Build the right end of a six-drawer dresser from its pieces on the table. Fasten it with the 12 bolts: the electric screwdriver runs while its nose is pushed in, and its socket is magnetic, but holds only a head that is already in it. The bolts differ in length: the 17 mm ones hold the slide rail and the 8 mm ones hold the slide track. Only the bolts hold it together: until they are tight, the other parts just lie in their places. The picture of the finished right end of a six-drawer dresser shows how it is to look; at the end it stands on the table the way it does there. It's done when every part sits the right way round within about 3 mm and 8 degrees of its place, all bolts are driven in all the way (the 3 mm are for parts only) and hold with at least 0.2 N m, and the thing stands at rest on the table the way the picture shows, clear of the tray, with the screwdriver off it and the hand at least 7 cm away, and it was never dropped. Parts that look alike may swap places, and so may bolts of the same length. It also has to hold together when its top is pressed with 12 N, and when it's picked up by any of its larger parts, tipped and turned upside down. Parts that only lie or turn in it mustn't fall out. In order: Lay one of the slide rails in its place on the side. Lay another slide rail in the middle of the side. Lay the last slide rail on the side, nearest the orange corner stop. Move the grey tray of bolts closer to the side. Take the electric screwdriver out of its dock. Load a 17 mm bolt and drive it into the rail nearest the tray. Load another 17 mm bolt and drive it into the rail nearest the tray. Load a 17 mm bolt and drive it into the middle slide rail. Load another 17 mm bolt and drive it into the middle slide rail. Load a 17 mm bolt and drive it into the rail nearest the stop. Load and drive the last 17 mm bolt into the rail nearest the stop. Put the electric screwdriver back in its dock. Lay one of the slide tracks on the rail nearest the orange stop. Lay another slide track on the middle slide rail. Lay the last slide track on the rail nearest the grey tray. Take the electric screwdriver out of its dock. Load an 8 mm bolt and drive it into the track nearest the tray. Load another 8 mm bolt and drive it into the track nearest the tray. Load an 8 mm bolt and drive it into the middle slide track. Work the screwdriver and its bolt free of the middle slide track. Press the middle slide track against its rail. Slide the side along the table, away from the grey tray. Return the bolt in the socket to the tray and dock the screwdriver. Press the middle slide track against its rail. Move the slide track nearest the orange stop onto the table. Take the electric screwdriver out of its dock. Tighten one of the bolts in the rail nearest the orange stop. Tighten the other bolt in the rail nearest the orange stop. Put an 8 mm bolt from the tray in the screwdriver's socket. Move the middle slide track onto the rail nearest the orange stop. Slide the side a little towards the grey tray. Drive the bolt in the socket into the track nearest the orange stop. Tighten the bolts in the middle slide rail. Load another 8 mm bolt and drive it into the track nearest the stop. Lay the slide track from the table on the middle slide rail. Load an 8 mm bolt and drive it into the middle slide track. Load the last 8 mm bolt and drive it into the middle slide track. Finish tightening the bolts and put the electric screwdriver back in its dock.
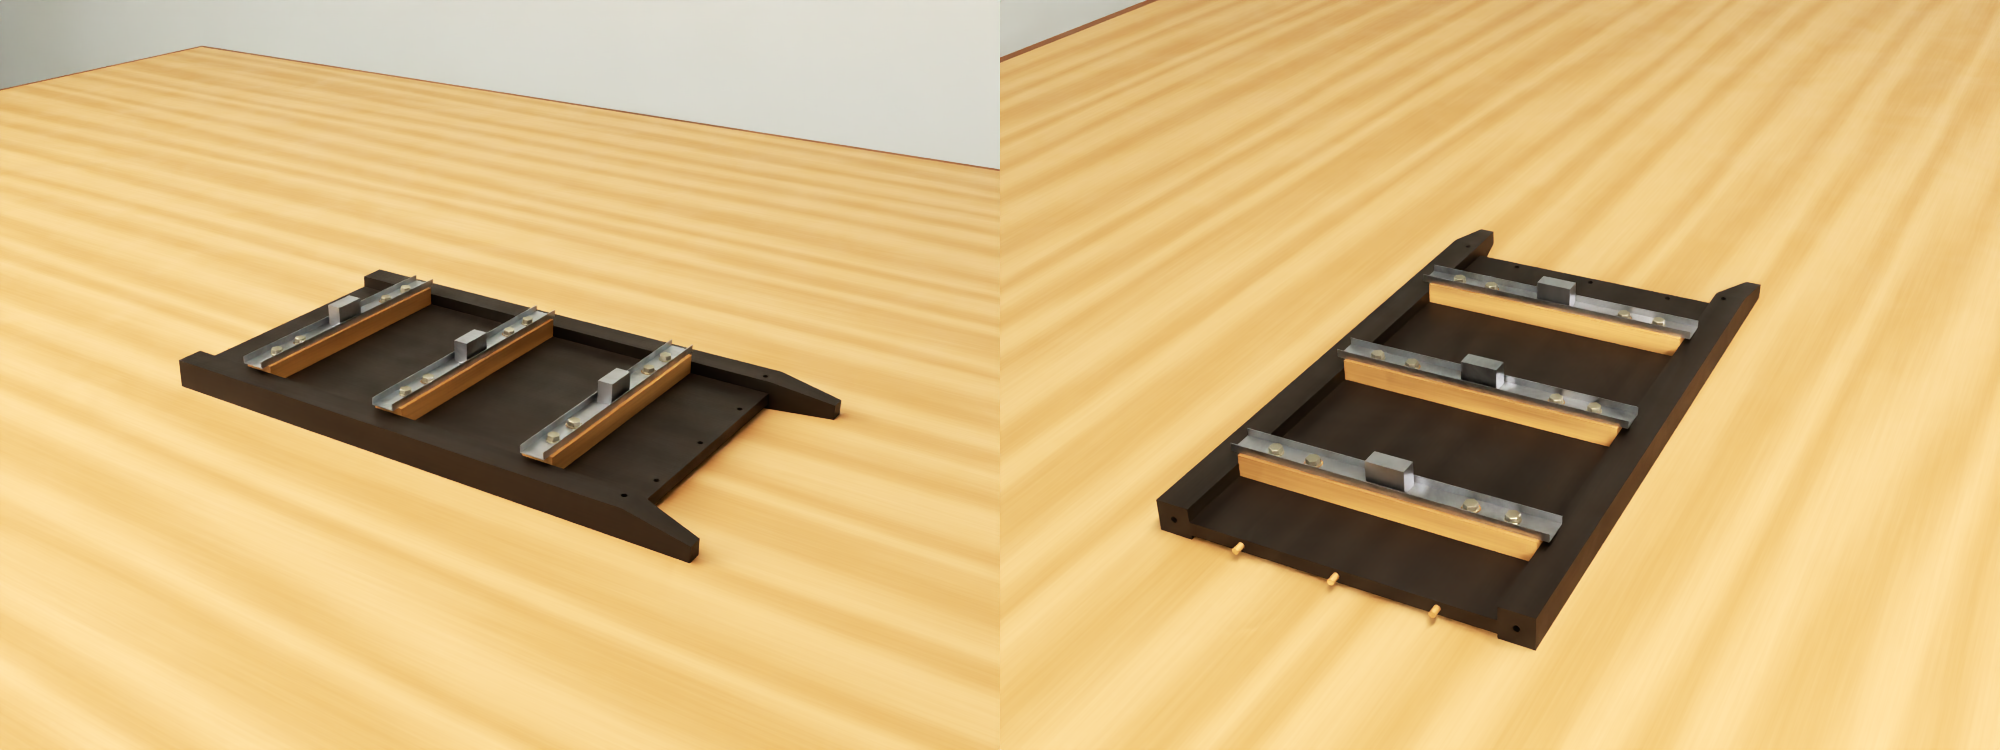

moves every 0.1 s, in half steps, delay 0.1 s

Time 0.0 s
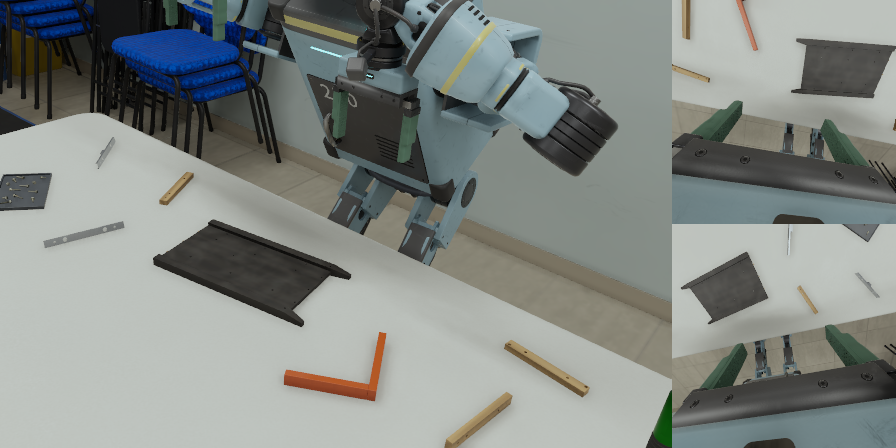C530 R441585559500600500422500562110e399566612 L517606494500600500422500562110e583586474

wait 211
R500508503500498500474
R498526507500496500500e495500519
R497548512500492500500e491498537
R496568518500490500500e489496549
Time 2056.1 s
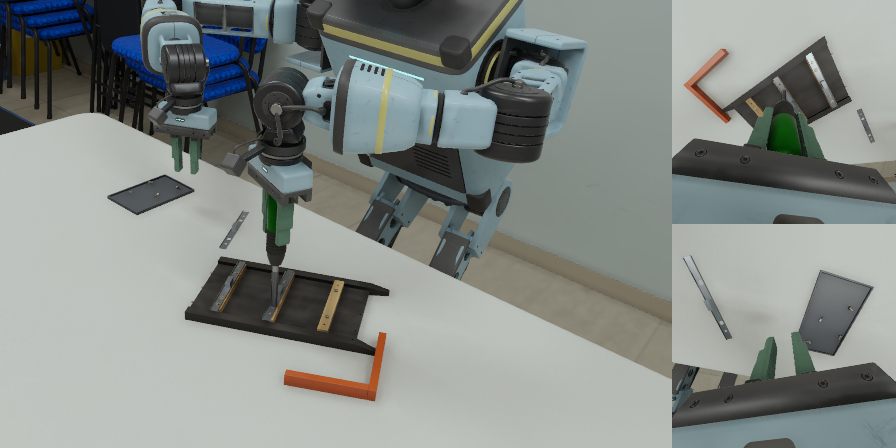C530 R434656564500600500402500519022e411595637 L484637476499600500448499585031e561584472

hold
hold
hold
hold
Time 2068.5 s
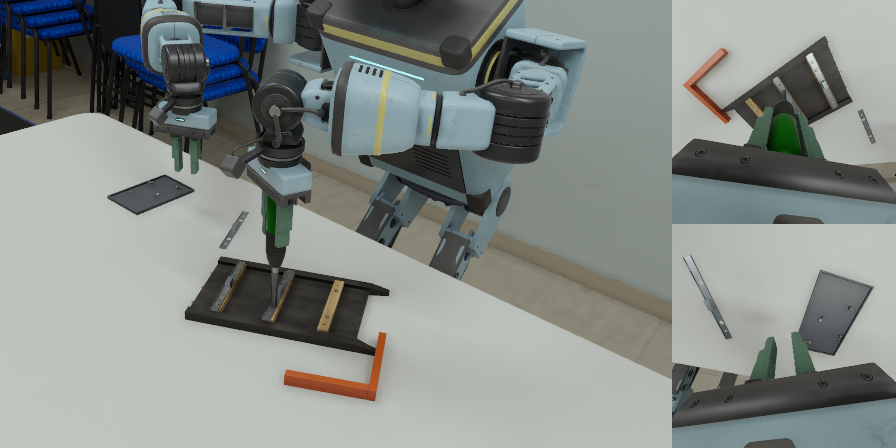C530 R434656564500600500402500519022e411595637 L484638476500600500448500585031e561584473

hold
hold
hold
hold
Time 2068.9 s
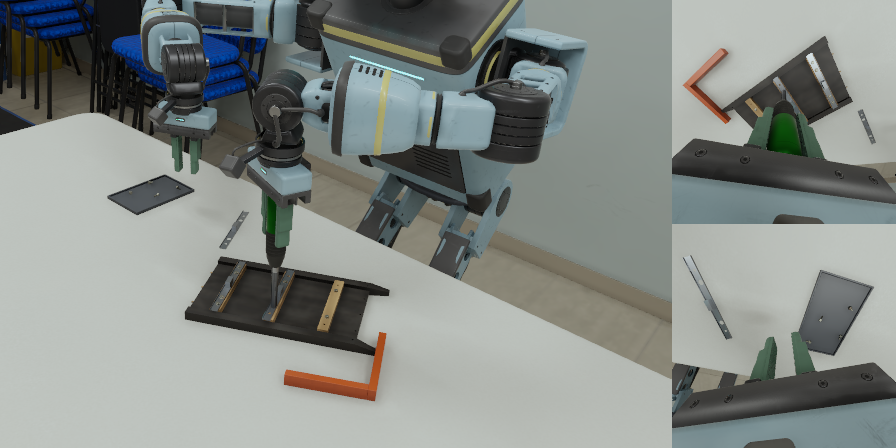C530 R434656564500600500402500519022e411595637 L484638476500600500448500585031e561584473

hold
hold
hold
hold
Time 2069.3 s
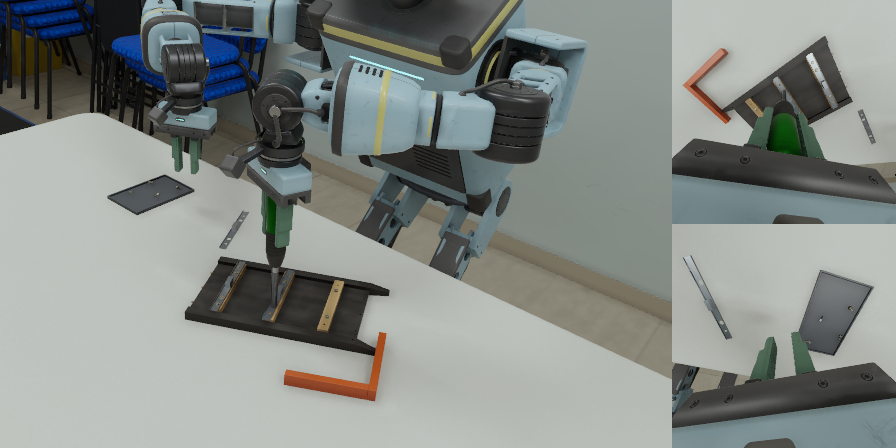C530 R434656564500600500402500519022e411595637 L484638476500600500448500585031e561584473

hold
hold
hold
hold
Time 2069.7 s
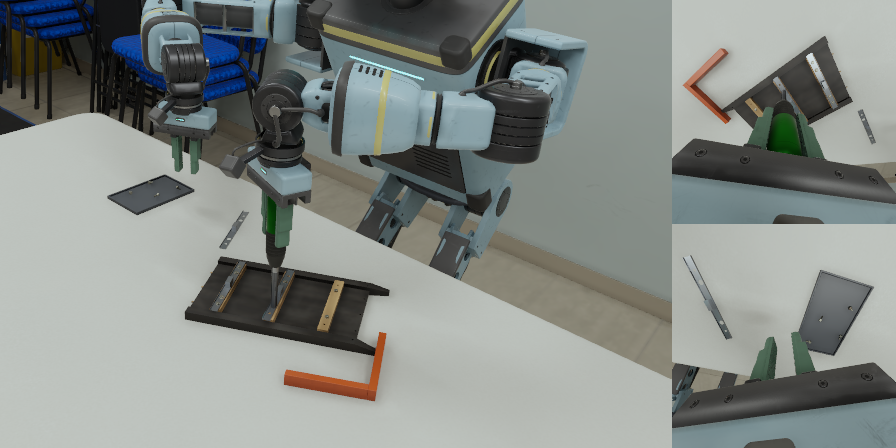C530 R434656564500600500402500519022e411595637 L484638476500600500448500585031e561584473

hold
hold
L502502499
hold
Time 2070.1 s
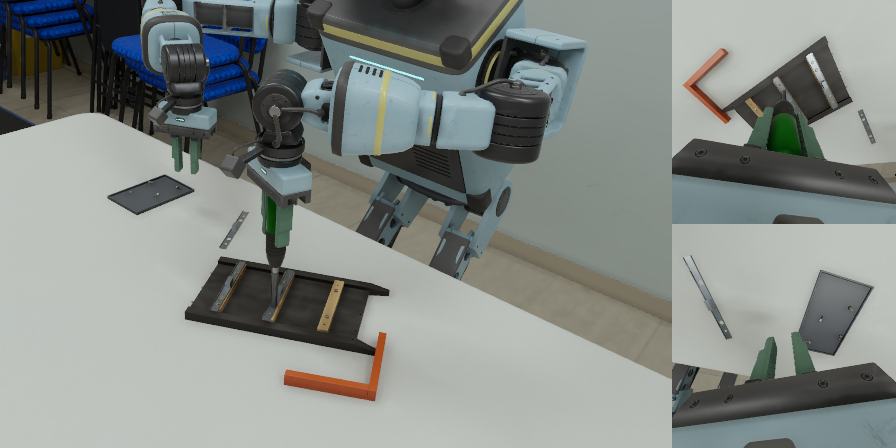C530 R434656564500600500402500519022e411595637 L484638476500600500448500585031e561584473

L500502497
hold
hold
L500502500
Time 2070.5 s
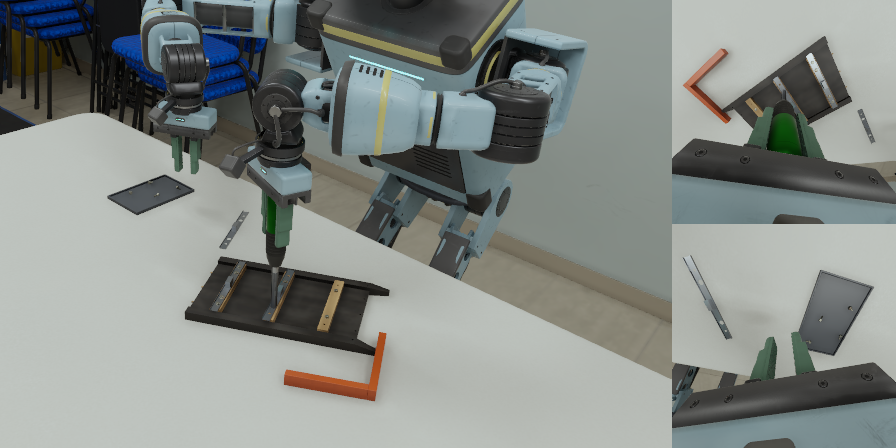C530 R434656564500600500402500519022e411595637 L484638476500600501448499585031e561584473

hold
hold
hold
hold
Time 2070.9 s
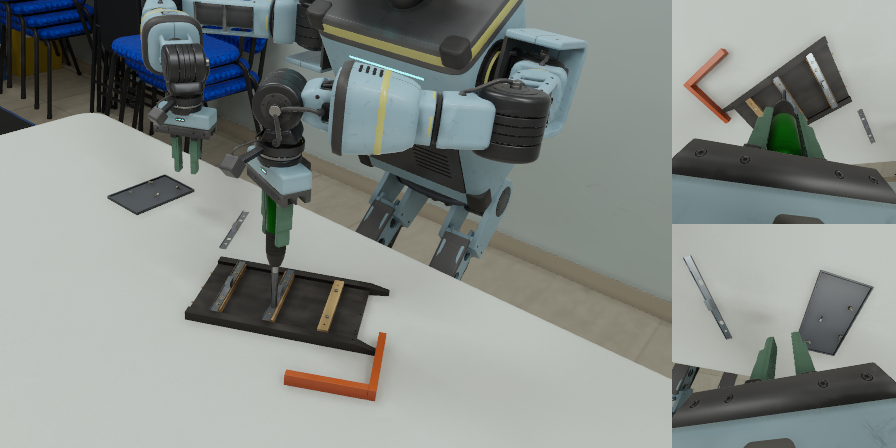C530 R434656564500600500402500519022e411595637 L484638476500600500448499585031e561584473

hold
hold
hold
hold
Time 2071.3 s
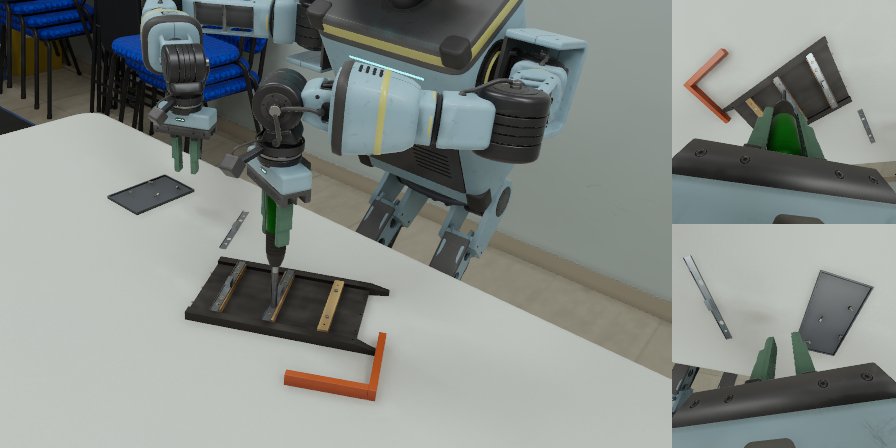C530 R434656564500600500402500519022e411595637 L484638476500600500448499585031e561584473

hold
hold
hold
hold
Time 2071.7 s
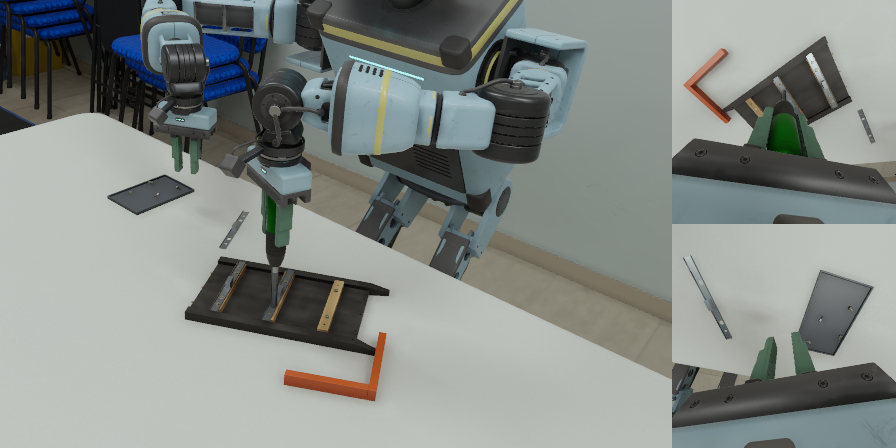C530 R434656564500600500402500519022e411595637 L484638476500600500448499585031e561584473

hold
hold
hold
hold
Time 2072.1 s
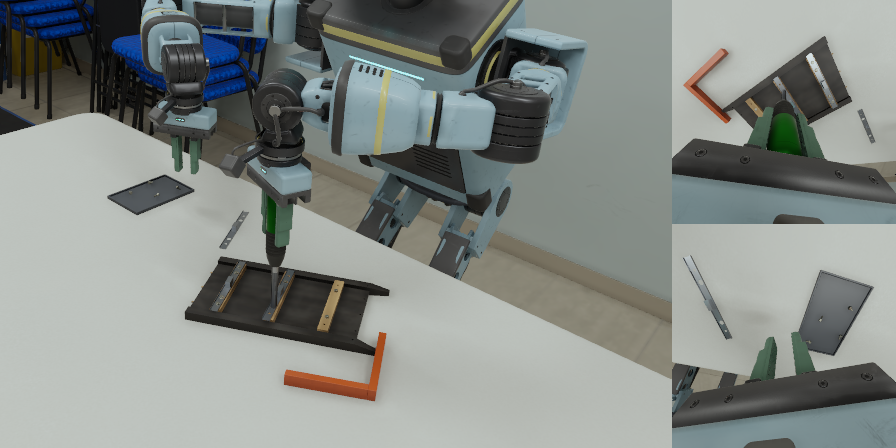C530 R434656564500600500402500519022e411595637 L484638476500600500448499585031e561584473

hold
hold
hold
hold
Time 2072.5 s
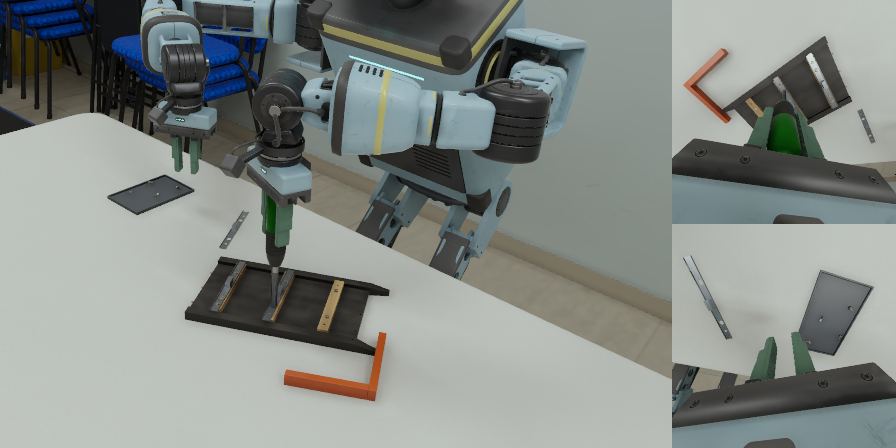C530 R434656564500600500402500519022e411595637 L484638476500600500448499585031e561584473

hold
hold
hold
hold
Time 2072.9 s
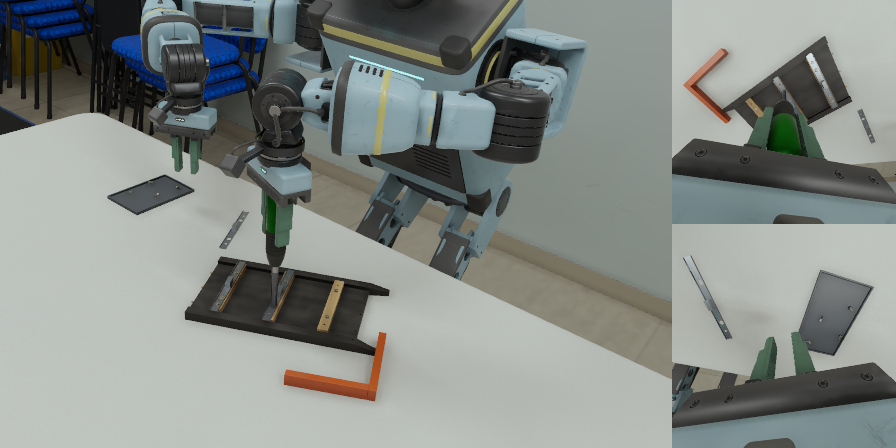C530 R434656564500600500402500519022e411595637 L484638476500600500448499585031e561584473

hold
hold
hold
hold
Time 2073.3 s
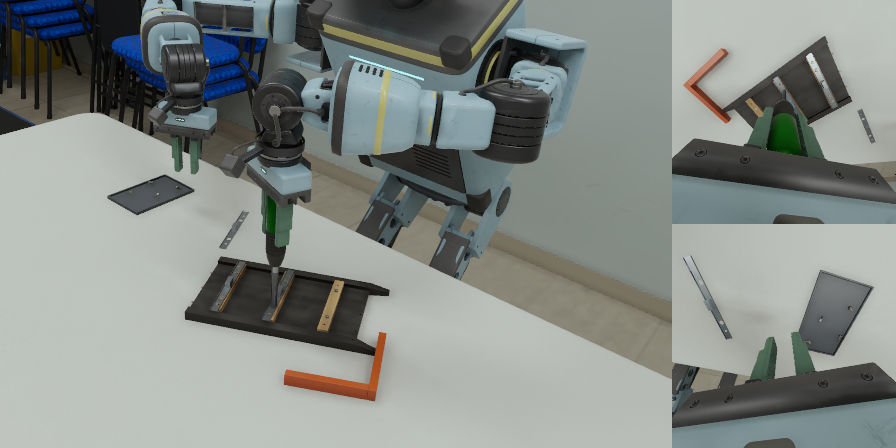C530 R434656564500600500402500519022e411595637 L484638476500600500448499585031e561584473

hold
hold
hold
hold
